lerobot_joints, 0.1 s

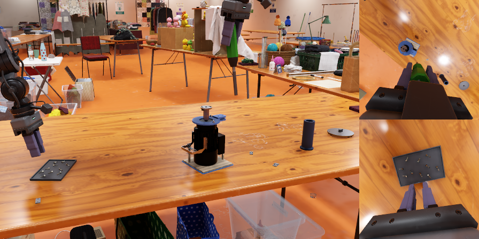R joints -31 56 -48 83 -2 -9 -162, 45 -401 823, 13 16 -98, 78 -62 0, 21. L joints 83 42 -107 122 -71 -5 5, 316 159 1156, -17 -9 -98, -29 96 -4, 37. Torso joints 719. Base. Camera 1160 -602 1236, -79 53 -29, 56 83 -1
{"right_j1.pos": -31.1, "right_j2.pos": 56.4, "right_j3.pos": -47.6, "right_j4.pos": 82.5, "right_j5.pos": -2.1, "right_j6.pos": -9.3, "right_j7.pos": -162.4, "right_grip.pos": 22, "left_j1.pos": 82.8, "left_j2.pos": 42.1, "left_j3.pos": -106.9, "left_j4.pos": 122.2, "left_j5.pos": -71.2, "left_j6.pos": -5.3, "left_j7.pos": 5.1, "left_grip.pos": 39, "t1.pos": 718.7, "forward.pos": 0.0, "left.pos": 0.0, "turn_left.pos": 0.0}

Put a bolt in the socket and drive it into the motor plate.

{"right_j1.pos": -31.2, "right_j2.pos": 56.5, "right_j3.pos": -47.5, "right_j4.pos": 82.6, "right_j5.pos": -2.1, "right_j6.pos": -9.4, "right_j7.pos": -162.4, "right_grip.pos": 15, "left_j1.pos": 81.8, "left_j2.pos": 40.1, "left_j3.pos": -104.8, "left_j4.pos": 124.1, "left_j5.pos": -70.2, "left_j6.pos": -5.7, "left_j7.pos": 17.6, "left_grip.pos": 28, "t1.pos": 718.3, "forward.pos": 0.1, "left.pos": -0.2, "turn_left.pos": 0.0}
